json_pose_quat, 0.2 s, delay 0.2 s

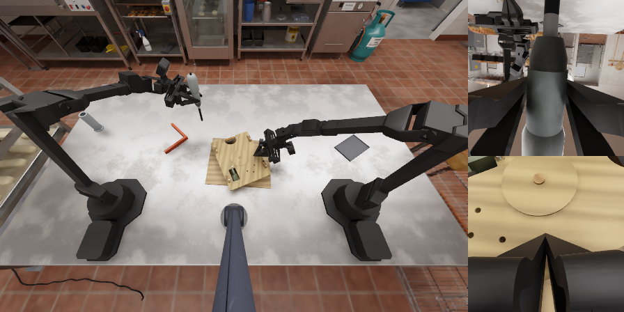R 260 -99 809, -2 58 -82, 100 4 0, 0. L 419 143 992, -16 -97 -18, 99 -16 -1, 29. Head 0 60. Camera -93 0 1412, 50 0 -87, 0 -100 0
{"right": {"position": [0.260, -0.099, 0.809], "rotation": [0.218, -0.659, -0.689, -0.209], "gripper": 0.000}, "left": {"position": [0.419, 0.143, 0.992], "rotation": [0.411, 0.584, 0.500, -0.490], "gripper": 0.029}, "head": [0.001, 1.046]}

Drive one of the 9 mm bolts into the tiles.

{"right": {"rotation": [0.218, -0.660, -0.688, -0.209]}, "left": {"position": [0.356, 0.084, 0.987], "rotation": [0.369, 0.625, 0.447, -0.522], "gripper": 0.019}}
